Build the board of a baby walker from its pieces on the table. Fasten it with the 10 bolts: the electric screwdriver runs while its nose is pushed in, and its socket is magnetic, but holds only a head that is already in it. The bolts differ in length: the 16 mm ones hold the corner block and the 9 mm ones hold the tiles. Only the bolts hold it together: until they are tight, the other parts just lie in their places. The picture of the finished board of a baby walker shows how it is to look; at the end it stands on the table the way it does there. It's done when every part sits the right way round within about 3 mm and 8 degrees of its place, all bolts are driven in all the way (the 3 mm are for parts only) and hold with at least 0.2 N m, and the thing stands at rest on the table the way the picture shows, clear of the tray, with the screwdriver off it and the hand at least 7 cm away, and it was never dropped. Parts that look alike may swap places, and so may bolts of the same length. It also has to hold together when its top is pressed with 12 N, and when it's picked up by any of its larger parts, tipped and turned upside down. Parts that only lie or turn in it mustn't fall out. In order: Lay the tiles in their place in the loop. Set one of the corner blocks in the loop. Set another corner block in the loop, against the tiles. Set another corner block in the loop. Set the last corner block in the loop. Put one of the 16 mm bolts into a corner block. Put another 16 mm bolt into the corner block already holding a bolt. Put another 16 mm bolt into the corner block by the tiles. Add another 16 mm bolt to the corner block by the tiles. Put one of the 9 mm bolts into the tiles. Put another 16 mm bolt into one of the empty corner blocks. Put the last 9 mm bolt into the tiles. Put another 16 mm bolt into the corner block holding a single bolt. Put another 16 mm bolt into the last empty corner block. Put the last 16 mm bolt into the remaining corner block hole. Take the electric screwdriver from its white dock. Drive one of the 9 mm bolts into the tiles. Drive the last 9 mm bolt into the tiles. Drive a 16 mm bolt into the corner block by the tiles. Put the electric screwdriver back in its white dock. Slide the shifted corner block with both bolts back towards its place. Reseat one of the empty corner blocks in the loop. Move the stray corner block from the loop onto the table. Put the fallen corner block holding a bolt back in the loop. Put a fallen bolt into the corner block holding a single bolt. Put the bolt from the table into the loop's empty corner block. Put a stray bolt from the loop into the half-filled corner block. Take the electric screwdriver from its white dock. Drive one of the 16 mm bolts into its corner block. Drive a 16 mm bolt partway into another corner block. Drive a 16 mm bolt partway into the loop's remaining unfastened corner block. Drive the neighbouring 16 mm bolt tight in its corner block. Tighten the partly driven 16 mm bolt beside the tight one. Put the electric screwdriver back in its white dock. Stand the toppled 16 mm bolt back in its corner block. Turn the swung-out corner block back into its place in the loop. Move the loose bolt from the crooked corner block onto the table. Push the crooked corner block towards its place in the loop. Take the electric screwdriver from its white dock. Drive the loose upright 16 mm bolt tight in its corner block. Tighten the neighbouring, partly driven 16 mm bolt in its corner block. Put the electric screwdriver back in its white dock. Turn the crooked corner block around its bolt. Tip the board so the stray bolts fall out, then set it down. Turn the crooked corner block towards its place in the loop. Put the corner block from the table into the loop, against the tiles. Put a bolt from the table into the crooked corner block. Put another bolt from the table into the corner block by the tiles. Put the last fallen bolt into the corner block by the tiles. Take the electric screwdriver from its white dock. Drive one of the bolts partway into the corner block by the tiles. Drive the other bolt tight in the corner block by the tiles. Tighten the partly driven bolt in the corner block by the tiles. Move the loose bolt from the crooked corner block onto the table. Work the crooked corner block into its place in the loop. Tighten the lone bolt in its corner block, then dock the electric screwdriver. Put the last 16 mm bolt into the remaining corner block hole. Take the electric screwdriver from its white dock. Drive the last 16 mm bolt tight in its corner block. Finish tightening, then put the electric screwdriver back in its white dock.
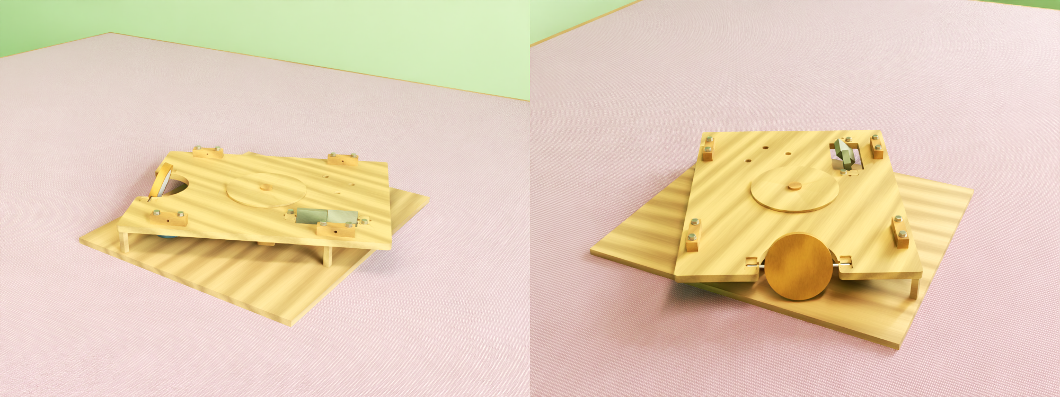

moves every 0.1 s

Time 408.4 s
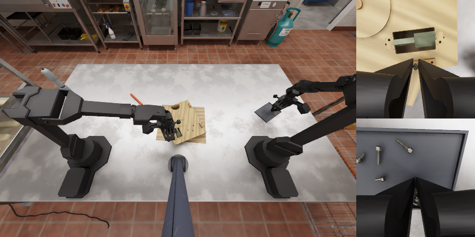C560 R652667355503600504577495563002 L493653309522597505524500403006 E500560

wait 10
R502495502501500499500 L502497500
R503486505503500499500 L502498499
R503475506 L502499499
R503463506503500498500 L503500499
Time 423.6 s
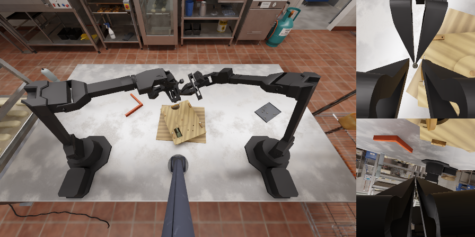C560 R498634360410539481533533412002 L500626357533585541536529411015 E500560

L502497505
L500499505
hold
hold
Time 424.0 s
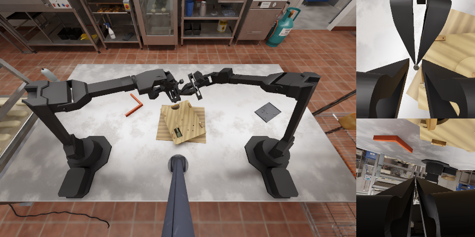C560 R498634360410539481533533412002 L500627358534585541536529411015 E500560

hold
hold
L500494501501500498485
hold
hold
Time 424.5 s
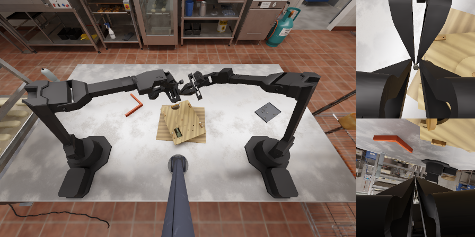C560 R498634360410539481533533412002 L500628358534585541536529411007 E500560

hold
hold
hold
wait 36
R498489501501500502514 L500491501
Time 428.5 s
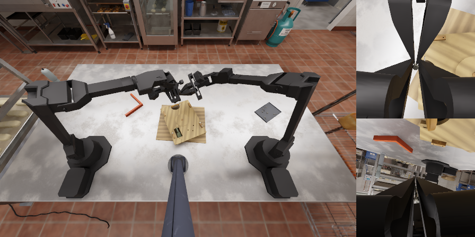C560 R498634360410539481533533412003 L500628358534584541536529411006 E500560

R498487502502500502509 L501488501
R499486502 L501485501501500497500
hold
R501484502
R508480503503500503500
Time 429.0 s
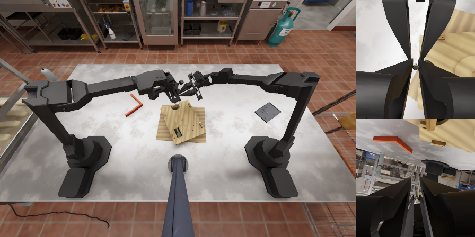C560 R498634360410539481533533412011 L500628358534585541536529411006 E500560

R517477505506500503500 L500482500
R527477509511498502500 L498477497
R534479512516497501500 L497474489501500496500
R535484513520495500500 L497474477499501497500
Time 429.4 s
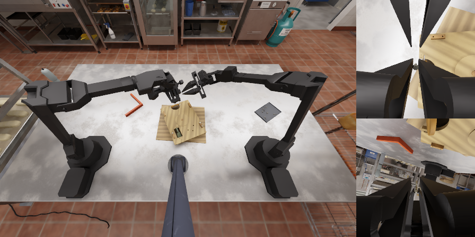C560 R505633362410540482535539415011 L499628357533585541536528411006 E500560

R534488513523494499500 L499479463496502497500
R532491512525493499500 L501490450493504499500
R530493512525493498500 L502498443490504500500
R529494512525492498500 L502504440489504500500
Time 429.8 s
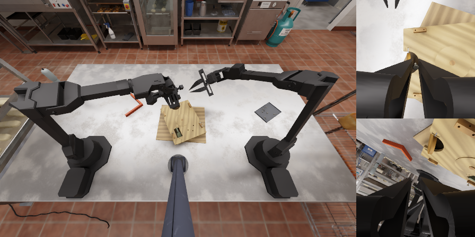C560 R515634366413547486542558430011 L500628344533588534533522408006 E500560

R529495512524492497500 L500506440489504501500
R530496511524492497500 L498507441489504501500
R530496510524491497500 L495507441489504502500
R530495509525491496500 L493508442489503502500
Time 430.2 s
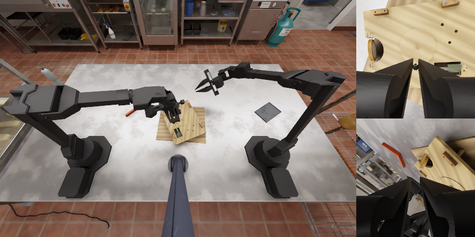C560 R524637370416554490551570451011 L499635326530593520528511405006 E500560

R531495509524490496500 L492508444490503503500
R531495509524490495500 L492509448491503502500
R533495509523490495500 L493512455492503502500
R533495508523489495500 L494517467494502502500
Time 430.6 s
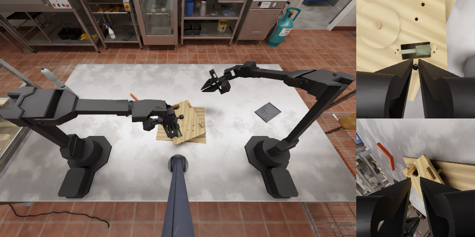C560 R534640372421561493560576475011 L497643309524597509525502403006 E500560

R534495508523489495500 L497519480496501501500
R534496508523488494500 L499518490
R533496507522488494504 L500515496
R533496506522488493500
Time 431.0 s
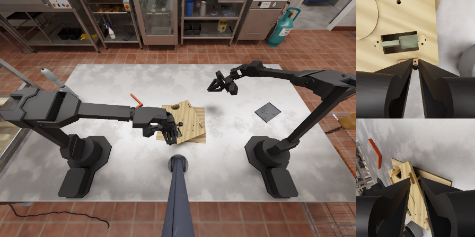C560 R545642374426567497567574502015 L495649304522597505524500403006 E500560

R533496505521487493497 L502501498
R533496505521487493500
R533496504521486493500
R533497503520486492500
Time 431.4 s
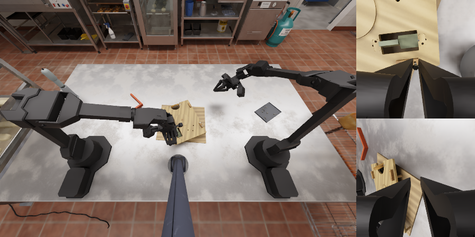C560 R555644376432573501571565528012 L495650304522597505524500403006 E500560

R533498502520486492500
R533498501519485492500
R534498501519485491500
R535497501518484491500
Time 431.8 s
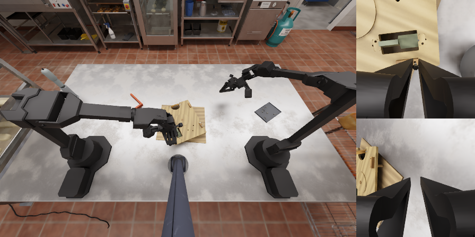C560 R566646376439579504569551552012 L495650304522597505524500403006 E500560

R535496501518484491500
R535496500517484491500
R535496498516484490500
R534496497516483490500
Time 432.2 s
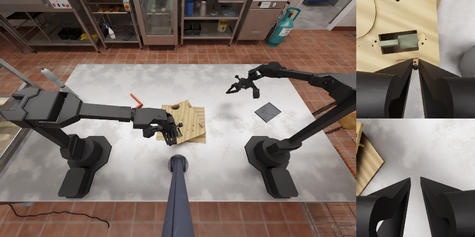C560 R577648375446584507561534572012 L495650304522597505524500403006 E500560

R534497497515482490500
R535498497515482490500
R535498496514482489500
R535498495513482489500
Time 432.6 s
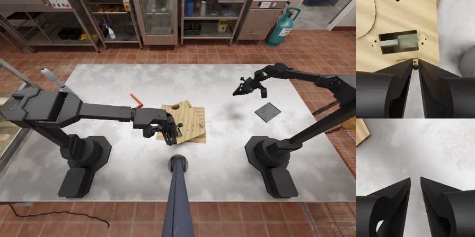C560 R588650374454589508547516587012 L495650304522597505524500403006 E500560

R534498494512482489500
R533498494512481489500
R534498493512481489500
R534498492511480489500
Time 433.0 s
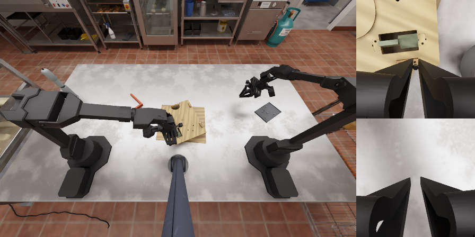C560 R598651371463592509527501596012 L495650304522597505524500403006 E500560

R534497492510480489500
R534497490509480489500
R533497489509480489500
R533497488508480489500
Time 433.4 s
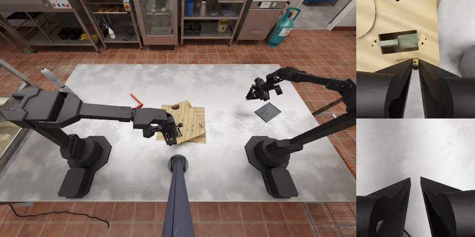C560 R609653368472595509503491600012 L495650304522597505524500403006 E500560

R533497488507480489500
R533497488506480489500
R533496487506479489500
R532496486505479489500
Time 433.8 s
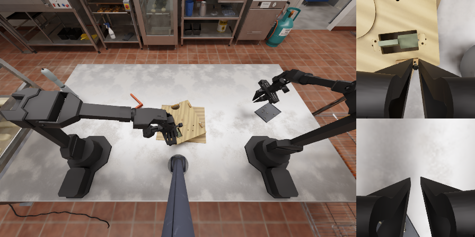C560 R619654363481598509477487596012 L495650304522597505524500403006 E500560

R532496485505479489500
R531496484504479489500
R531496483503479489500
R530497483502478489500
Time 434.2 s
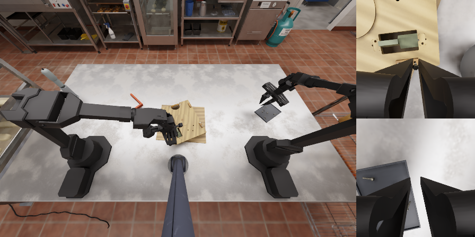C560 R629654358490599508452488587012 L495650304522597505524500403006 E500560

R528498483501479489500
R526500483501479490500
R524504484500481491500
R520512486499484493500
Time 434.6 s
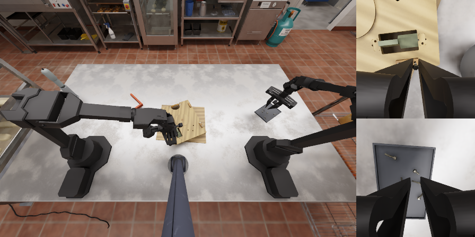C560 R637655352498600505431495573012 L495650304522597505524500403006 E500560

R515518489499489494500
R509520493
R505517497500497498500
R502511499
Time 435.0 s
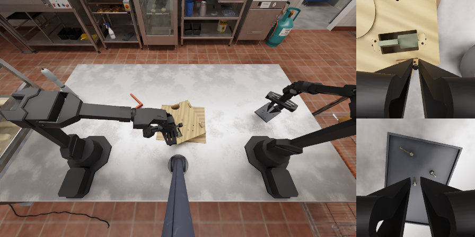C560 R641661349503600504425499566012 L495650304522597505524500403006 E500560

hold
hold
R501500500
hold
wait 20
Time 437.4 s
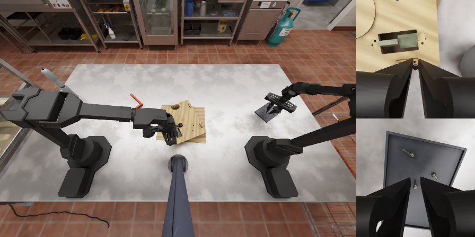C560 R641662349503600504424499565012 L495650304522597505524500403006 E500560

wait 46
R501500501
R501502500 L502497501
R501504500 L502498502
R501506499 L501500502
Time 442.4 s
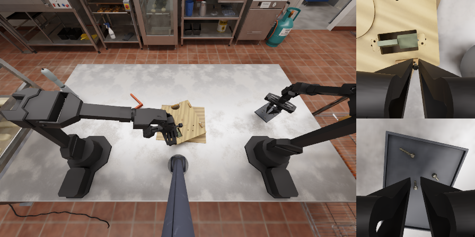C560 R641663349503600504424499565012 L495651304522597505524499403006 E500560

R501507499 L501501502
R501507500 L501502502
R501506500 L501501501
R501505500 L501501501
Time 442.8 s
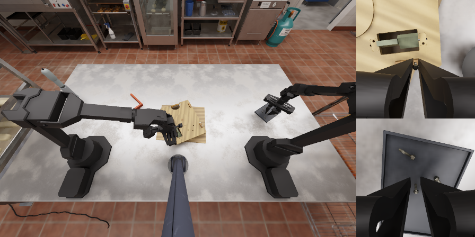C560 R641665349503600504424499565012 L495652304523597505524499403006 E500560

R501504500 L501501501
R501504500 L501501501
R501504500
L501499501
